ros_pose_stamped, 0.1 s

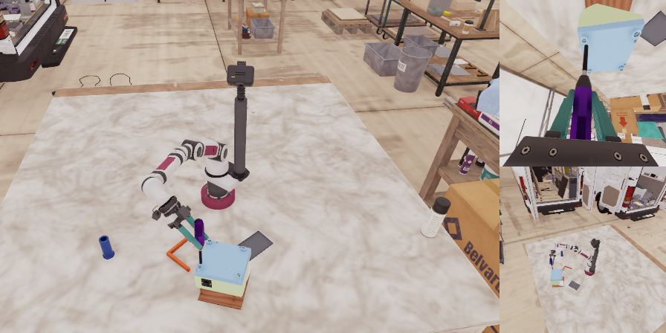R 470 317 347, -13 70 -71, -99 -17 1, 30. Camera 1042 869 1292, -65 -43 -63, -57 82 3
pose: {position: {x: 0.4702, y: 0.3169, z: 0.3467}, orientation: {x: -0.706, y: 0.596, z: 0.297, w: 0.242}}
gripper: {position: 0.0301}

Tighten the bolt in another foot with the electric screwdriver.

pose: {position: {x: 0.4738, y: 0.3154, z: 0.3495}, orientation: {x: -0.705, y: 0.596, z: 0.297, w: 0.244}}
gripper: {position: 0.0000}
